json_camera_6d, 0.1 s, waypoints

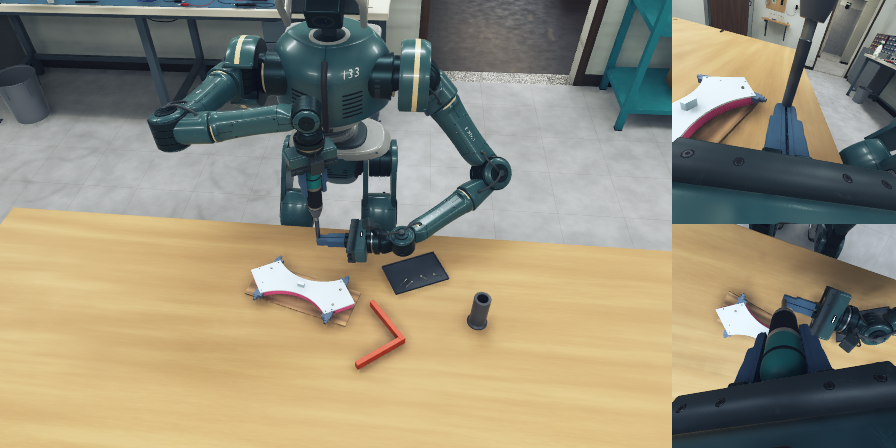R -52 -84 1300, 4 69 72, 93 -29 23, 36. L -37 41 1427, -98 -1 20, 14 -72 68, 1. Base. Camera 1123, -4 -70 -72
{"right": {"position": [-0.052, -0.084, 1.300], "rotation": [-0.369, -0.659, 0.655, 0.929, -0.291, 0.230], "gripper": 0.036}, "left": {"position": [-0.037, 0.041, 1.427], "rotation": [-0.135, -0.695, -0.706, 0.143, -0.719, 0.680], "gripper": 0.001}, "base": [0.000, 0.000, 0.000]}

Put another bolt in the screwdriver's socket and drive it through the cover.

{"right": {"position": [-0.052, -0.084, 1.299], "rotation": [-0.376, -0.663, 0.647, 0.926, -0.294, 0.237], "gripper": 0.026}, "left": {"position": [-0.036, 0.042, 1.427], "rotation": [-0.140, -0.692, -0.708, 0.144, -0.722, 0.677], "gripper": 0.000}, "base": [0.000, 0.000, 0.000]}
